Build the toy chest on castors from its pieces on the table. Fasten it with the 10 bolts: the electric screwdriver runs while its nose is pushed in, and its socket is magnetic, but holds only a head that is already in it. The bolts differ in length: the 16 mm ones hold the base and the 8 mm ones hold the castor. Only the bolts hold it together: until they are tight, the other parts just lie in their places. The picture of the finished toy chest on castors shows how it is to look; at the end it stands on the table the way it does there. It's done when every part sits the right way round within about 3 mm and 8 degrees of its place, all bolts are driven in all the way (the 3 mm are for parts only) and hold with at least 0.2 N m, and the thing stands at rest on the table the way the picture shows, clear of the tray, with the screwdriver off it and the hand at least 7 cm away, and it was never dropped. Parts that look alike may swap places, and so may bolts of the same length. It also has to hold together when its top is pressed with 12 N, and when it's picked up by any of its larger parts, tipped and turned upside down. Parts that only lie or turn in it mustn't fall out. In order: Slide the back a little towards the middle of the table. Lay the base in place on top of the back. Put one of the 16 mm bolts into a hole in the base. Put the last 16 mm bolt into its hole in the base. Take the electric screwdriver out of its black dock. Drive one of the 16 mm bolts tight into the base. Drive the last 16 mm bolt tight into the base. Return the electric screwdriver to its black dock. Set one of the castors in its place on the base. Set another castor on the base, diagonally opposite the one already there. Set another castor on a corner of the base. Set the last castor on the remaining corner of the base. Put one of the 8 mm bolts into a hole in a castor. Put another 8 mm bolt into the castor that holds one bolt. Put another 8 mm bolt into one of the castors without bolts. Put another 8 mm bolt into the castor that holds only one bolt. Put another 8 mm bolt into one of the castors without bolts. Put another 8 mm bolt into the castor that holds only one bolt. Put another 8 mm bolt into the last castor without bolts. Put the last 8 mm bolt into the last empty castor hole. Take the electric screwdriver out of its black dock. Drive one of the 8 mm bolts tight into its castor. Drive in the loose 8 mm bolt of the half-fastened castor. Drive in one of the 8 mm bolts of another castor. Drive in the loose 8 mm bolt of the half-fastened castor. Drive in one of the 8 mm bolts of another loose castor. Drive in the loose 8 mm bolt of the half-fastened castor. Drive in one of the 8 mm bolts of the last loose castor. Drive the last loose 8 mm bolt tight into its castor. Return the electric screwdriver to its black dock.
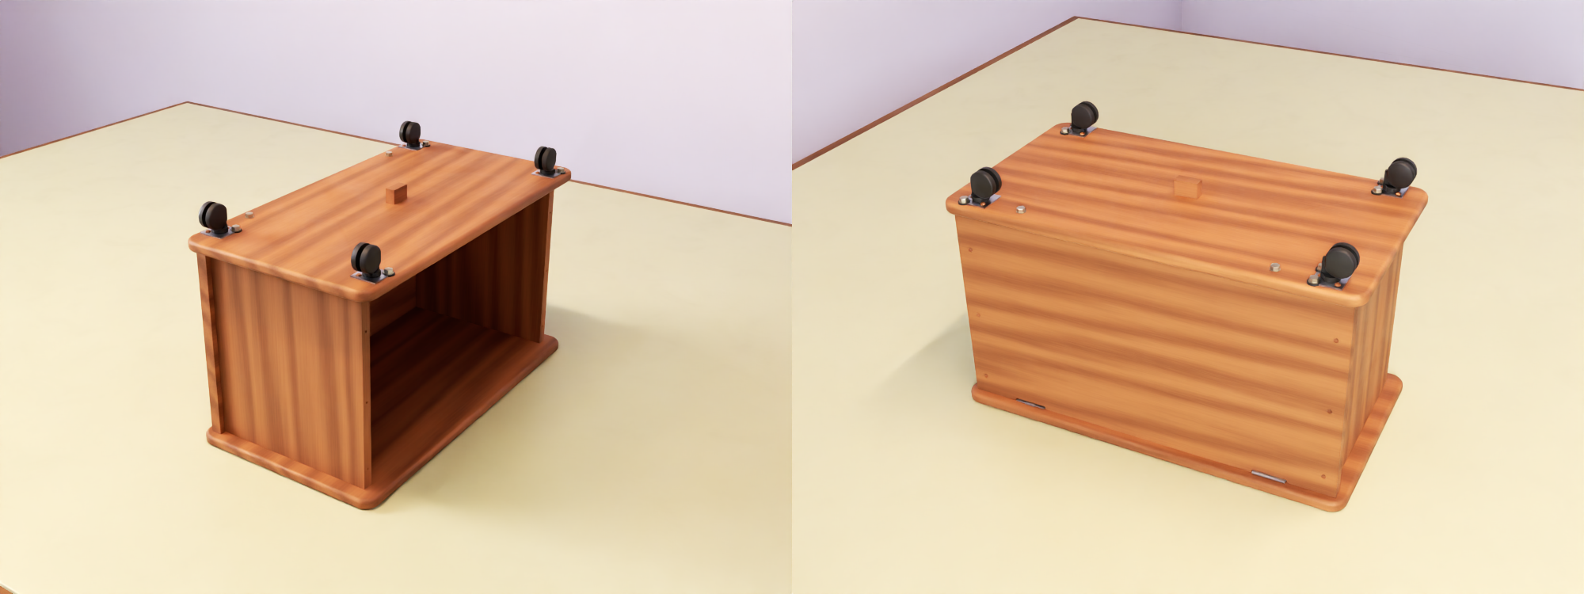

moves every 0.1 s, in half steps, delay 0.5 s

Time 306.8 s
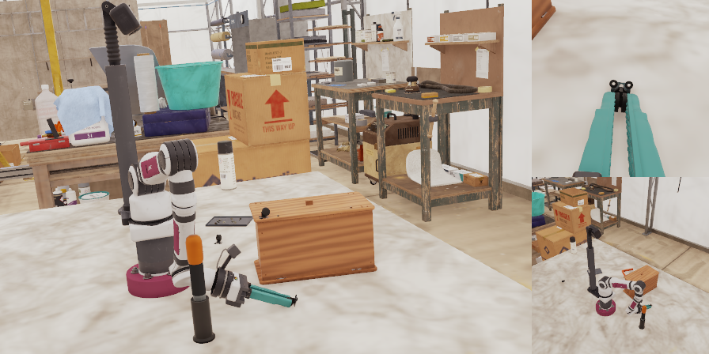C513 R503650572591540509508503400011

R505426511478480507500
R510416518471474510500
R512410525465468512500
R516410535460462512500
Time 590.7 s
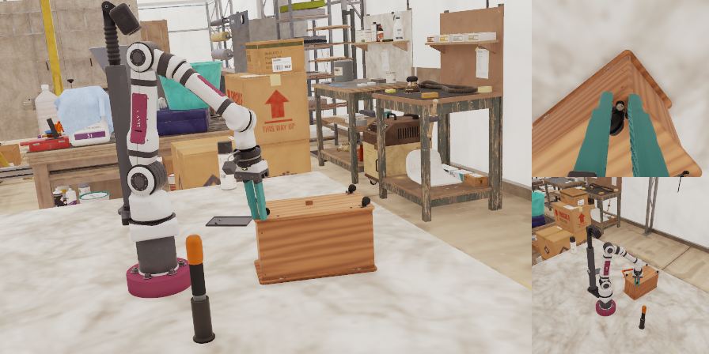C513 R488609606511599509423503564015

hold
hold
hold
hold
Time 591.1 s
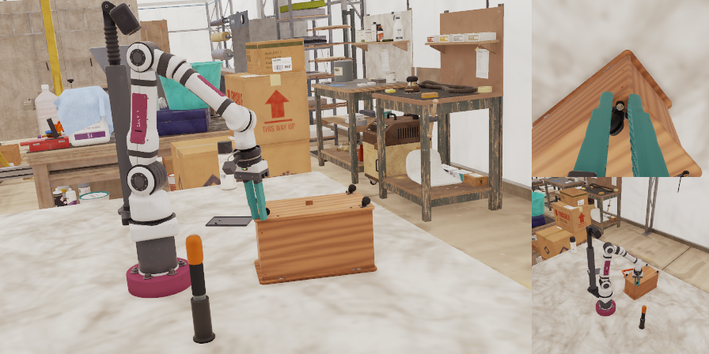C513 R488609606511599509423503564015

hold
hold
hold
hold
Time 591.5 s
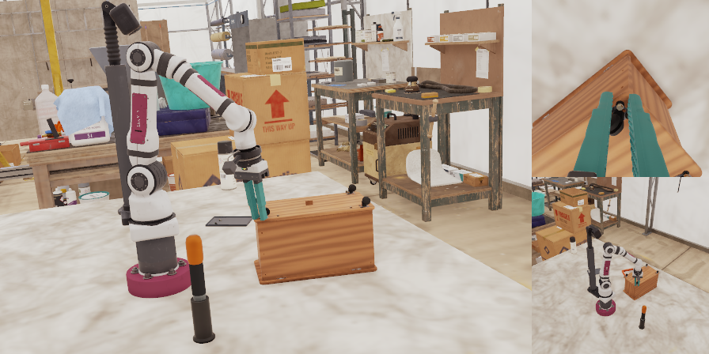C513 R488609606511599509423503564015

hold
hold
hold
hold
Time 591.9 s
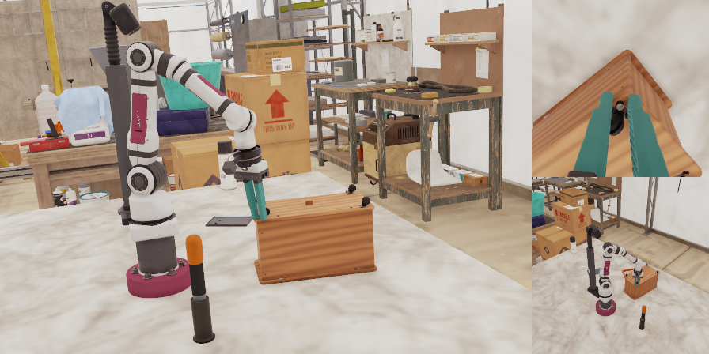C513 R488609606511599509423503564015

hold
hold
hold
hold
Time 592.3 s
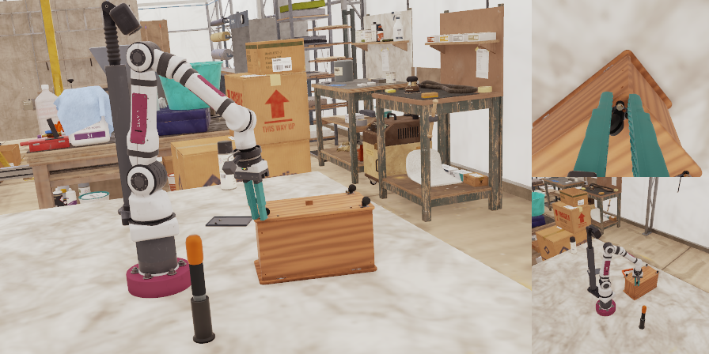C513 R488609606511599509423503564015

hold
hold
hold
hold
